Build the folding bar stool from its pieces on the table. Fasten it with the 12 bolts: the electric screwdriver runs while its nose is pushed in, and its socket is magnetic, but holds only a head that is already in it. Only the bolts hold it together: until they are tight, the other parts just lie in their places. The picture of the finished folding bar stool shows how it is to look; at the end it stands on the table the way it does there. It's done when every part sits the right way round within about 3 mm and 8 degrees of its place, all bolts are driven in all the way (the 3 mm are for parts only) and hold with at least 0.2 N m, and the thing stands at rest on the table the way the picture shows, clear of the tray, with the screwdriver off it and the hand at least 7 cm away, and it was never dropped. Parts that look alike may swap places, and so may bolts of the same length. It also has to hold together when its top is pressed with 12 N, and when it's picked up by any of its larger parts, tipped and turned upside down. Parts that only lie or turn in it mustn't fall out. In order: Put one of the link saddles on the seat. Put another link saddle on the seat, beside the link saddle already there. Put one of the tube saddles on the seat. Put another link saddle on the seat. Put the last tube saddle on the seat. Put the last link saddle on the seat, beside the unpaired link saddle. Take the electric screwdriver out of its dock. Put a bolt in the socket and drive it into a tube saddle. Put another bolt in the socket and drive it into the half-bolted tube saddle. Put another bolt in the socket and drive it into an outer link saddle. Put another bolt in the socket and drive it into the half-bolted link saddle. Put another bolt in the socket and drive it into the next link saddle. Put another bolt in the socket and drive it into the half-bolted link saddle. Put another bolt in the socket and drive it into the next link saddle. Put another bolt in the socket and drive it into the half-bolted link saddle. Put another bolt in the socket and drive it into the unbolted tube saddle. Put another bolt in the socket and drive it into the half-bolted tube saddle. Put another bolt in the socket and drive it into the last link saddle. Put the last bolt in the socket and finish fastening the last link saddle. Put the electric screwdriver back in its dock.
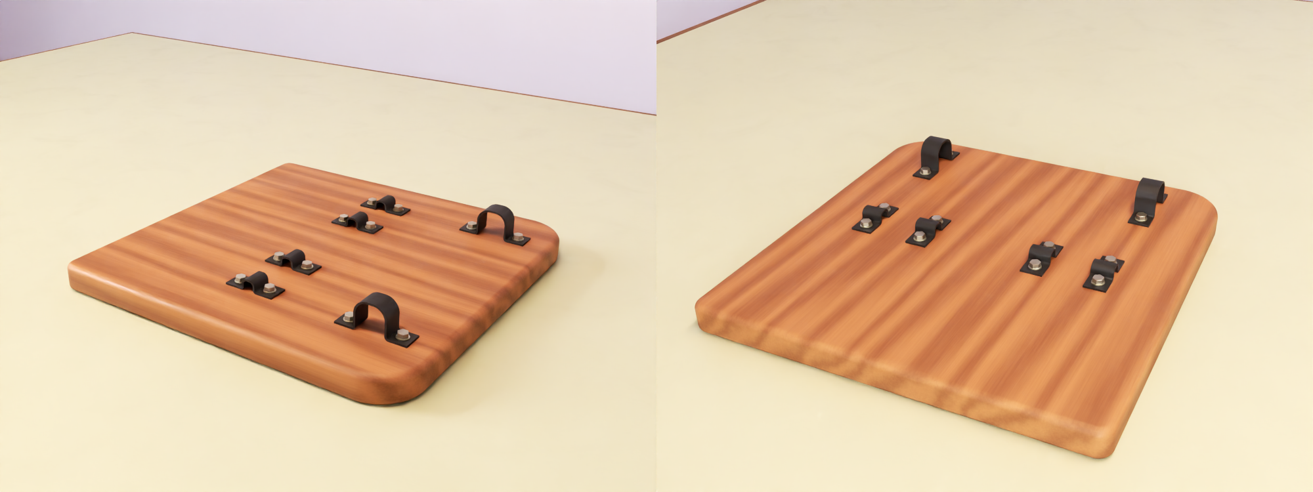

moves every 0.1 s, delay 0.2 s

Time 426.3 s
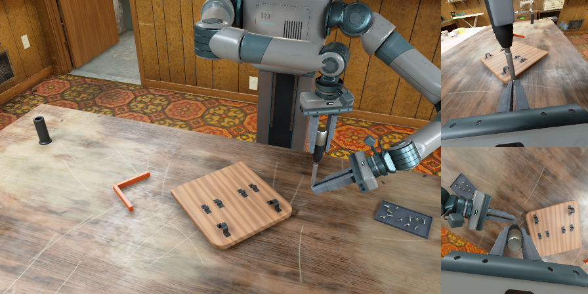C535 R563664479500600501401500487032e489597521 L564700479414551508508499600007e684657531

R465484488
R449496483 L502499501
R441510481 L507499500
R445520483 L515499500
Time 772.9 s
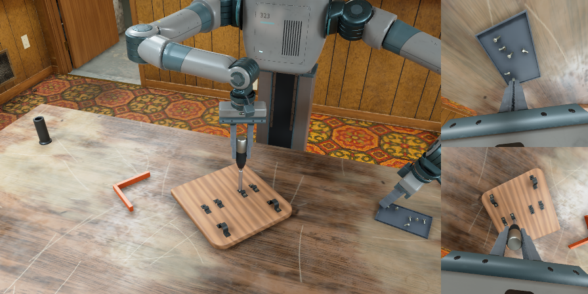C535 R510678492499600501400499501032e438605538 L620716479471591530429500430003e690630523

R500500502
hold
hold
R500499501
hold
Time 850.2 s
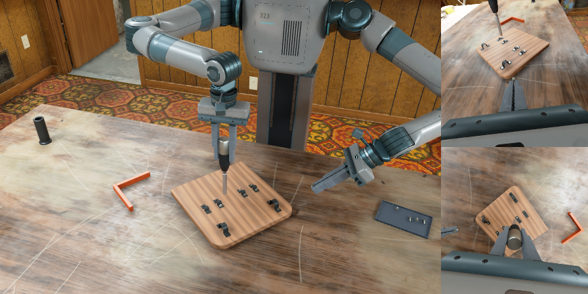C535 R498667475500600500403500525032e439599537 L564700479427567507508499600003e684646523

R572482505500499500500
R574481506
R575481507499498500500
R575483508
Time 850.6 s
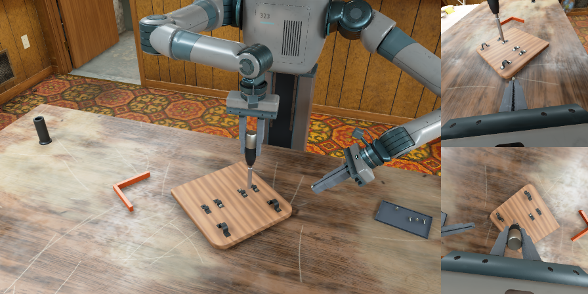C535 R518662476500600501403499524032e451597531 L564700479426567507508499600003e684646523

R575484508500498499500
R573486507
R568489506500499499500
R558495506
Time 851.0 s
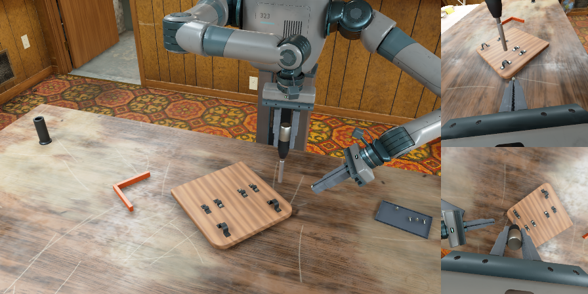C535 R541658477499600500402499522032e468593525 L564700479426567507508499600003e683646523

R547502506499499500500
R532506505
R520508503
R510505502
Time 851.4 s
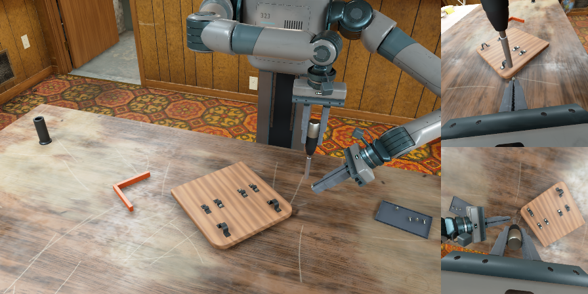C535 R559657479500600500402500521032e484592522 L564700479426567507508499600003e683646523

hold
hold
hold
hold
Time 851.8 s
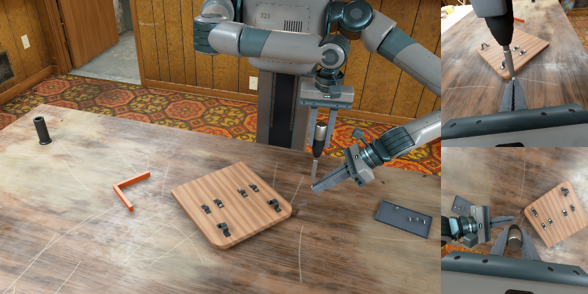C535 R562659479500600500402500521032e489593522 L564700479426567507508499600003e683646522

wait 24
R499500502
R500503502
R501507502
R501508502
R500507502
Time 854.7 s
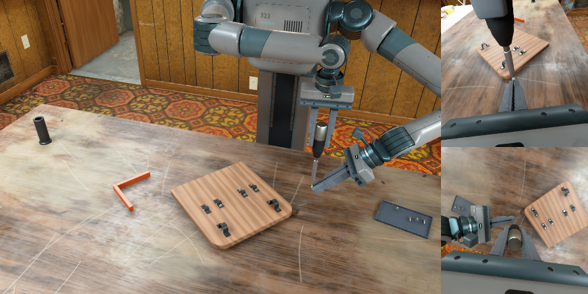C535 R563659479500600500402500521032e489594522 L564700479426567507508499600003e683646523

R500504501
R499502501
hold
R499500502
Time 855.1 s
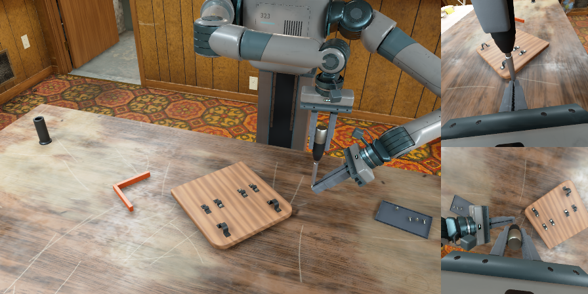C535 R563662479500600500402500521032e489595522 L564700479426567507508499600003e683646523

R499501502
hold
R500501501
R500500501500499500500
R499500501500497500500
